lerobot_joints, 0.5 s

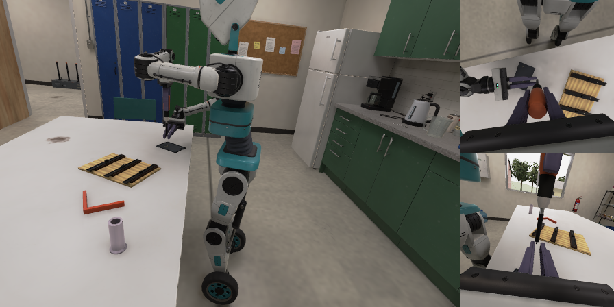R joints 28 43 -52 79 -48 65 -103, 410 -81 97, -8 96 -27, 100 8 0, 14. L joints 92 0 -83 86 91 -97 97, 405 -69 263, 0 1 -100, -21 98 1, 35. Torso joints 409. Base. Camera -106 1123 578, 11 -91 -40, -98 -16 11
{"right_j1.pos": 28.1, "right_j2.pos": 43.2, "right_j3.pos": -51.8, "right_j4.pos": 78.7, "right_j5.pos": -47.6, "right_j6.pos": 65.0, "right_j7.pos": -102.8, "right_grip.pos": 11, "left_j1.pos": 92.0, "left_j2.pos": 0.5, "left_j3.pos": -83.5, "left_j4.pos": 85.6, "left_j5.pos": 91.1, "left_j6.pos": -97.2, "left_j7.pos": 97.4, "left_grip.pos": 27, "t1.pos": 408.5, "forward.pos": 0.0, "left.pos": 0.0, "turn_left.pos": 0.0}

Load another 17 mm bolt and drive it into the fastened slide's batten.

{"right_j1.pos": 30.2, "right_j2.pos": 44.9, "right_j3.pos": -52.6, "right_j4.pos": 77.8, "right_j5.pos": -47.9, "right_j6.pos": 68.0, "right_j7.pos": -99.6, "right_grip.pos": 11, "left_j1.pos": 91.2, "left_j2.pos": 6.4, "left_j3.pos": -83.1, "left_j4.pos": 91.8, "left_j5.pos": 90.9, "left_j6.pos": -97.5, "left_j7.pos": 97.6, "left_grip.pos": 20, "t1.pos": 408.7, "forward.pos": 0.0, "left.pos": 0.0, "turn_left.pos": 0.0}
